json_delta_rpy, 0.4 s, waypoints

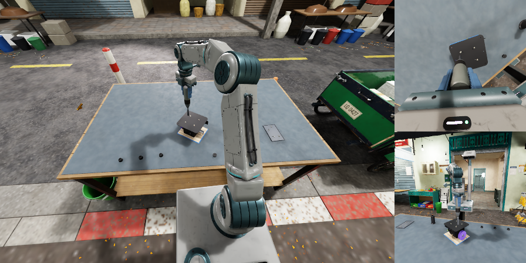R 644 137 296, -1 0 -100, -75 -67 1, 36. Base. Camera 0 143 757, 62 -6 -78, -10 -99 0

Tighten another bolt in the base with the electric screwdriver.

{"arm": {"position": {"x": 0.1, "y": -0.1, "z": -4.8}, "rotation": {"roll": -0.3, "pitch": -0.5, "yaw": -0.1}, "grip": 0.24}}
